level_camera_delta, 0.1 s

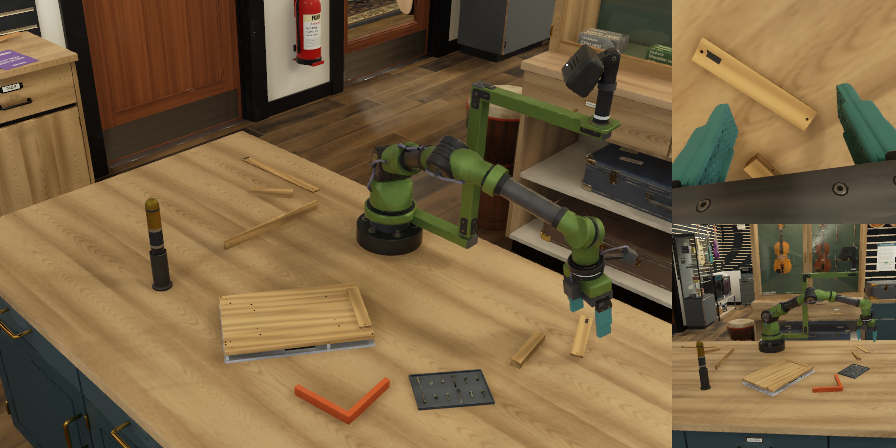R 521 974 1309, 23 97 8, 34 0 -94, 81. Camera 1051, 0 50 87, 100 0 0

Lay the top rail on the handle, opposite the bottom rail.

R501505505499486504488
